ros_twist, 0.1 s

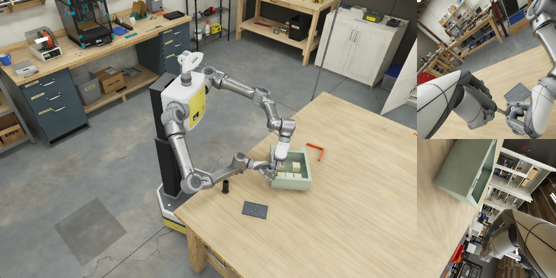R 703 -168 197, 84 -47 -26, 50 87 5, 0, tips 19 44 122, 20 56 123, 7 48 69, -11 46 61. L 702 -168 320, 3 6 -100, -10 99 6, 22, tips 15 -31 133, 26 -69 134, 6 -69 134, -11 -46 61. Base. Camera 844 -1337 1554, -32 66 -68, 91 42 -1

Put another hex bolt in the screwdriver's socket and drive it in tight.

right_twist: {linear: {x: -0.015, y: 0.003, z: 0.001}, angular: {x: 0.00, y: 0.00, z: 0.00}}
right_gripper: {position: 0.000}
right_thumb: {thumb_x: 0.000, thumb_y: 0.000, thumb_z: 0.000}
right_index: {index_x: 0.000, index_y: 0.000, index_z: 0.000}
right_middle: {middle_x: 0.000, middle_y: 0.000, middle_z: 0.000}
right_ring: {ring_x: 0.000, ring_y: 0.000, ring_z: 0.000}
left_twist: {linear: {x: 0.000, y: 0.000, z: 0.000}, angular: {x: 0.00, y: 0.00, z: 0.00}}
left_gripper: {position: 0.007}
left_thumb: {thumb_x: 0.000, thumb_y: 0.000, thumb_z: 0.000}
left_index: {index_x: 0.000, index_y: 0.000, index_z: 0.000}
left_middle: {middle_x: 0.000, middle_y: 0.000, middle_z: 0.000}
left_ring: {ring_x: 0.000, ring_y: 0.000, ring_z: 0.000}
cmd_vel: {linear: {x: 0.000, y: 0.000}, angular: {z: 0.00}}
